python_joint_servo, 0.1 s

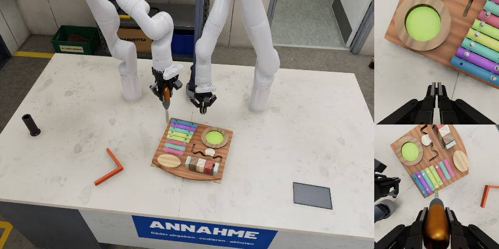R joints -14 17 -71 109 18 65 -13, 302 -99 259, 2 3 -100, 76 -64 0, 34. L joints 86 25 14 133 13 23 -100, 191 55 74, 18 5 -98, 24 -97 0, 4. Camera 1191 87 1103, -65 -7 -75, -11 99 0
right.servo_j([-0.246, 0.299, -1.239, 1.894, 0.312, 1.136, -0.235])
right.gripper.move(0.034)
left.servo_j([1.502, 0.439, 0.242, 2.317, 0.230, 0.398, -1.743])
left.gripper.move(0.004)

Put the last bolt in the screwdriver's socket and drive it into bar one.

right.servo_j([-0.248, 0.299, -1.240, 1.892, 0.310, 1.138, -0.233])
right.gripper.move(0.000)
left.servo_j([1.456, 0.432, 0.214, 2.322, 0.208, 0.394, -1.706])
left.gripper.move(0.000)
